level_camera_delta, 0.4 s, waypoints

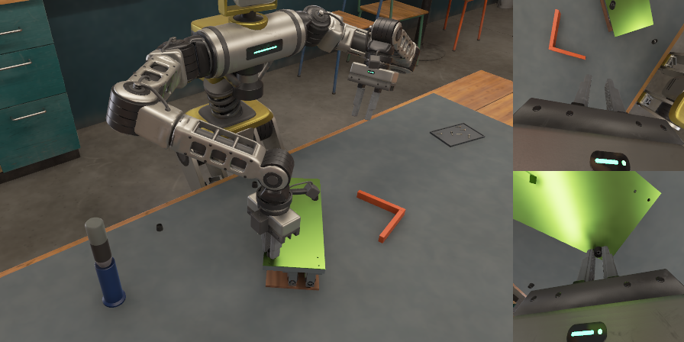R 35 697 684, -2 100 2, 61 2 -79, 14. L 277 572 1047, -21 92 -32, -82 0 57, 26. Base. Camera 785, 0 59 81, 100 -1 0

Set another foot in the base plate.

R500501500500500500512 B500500500
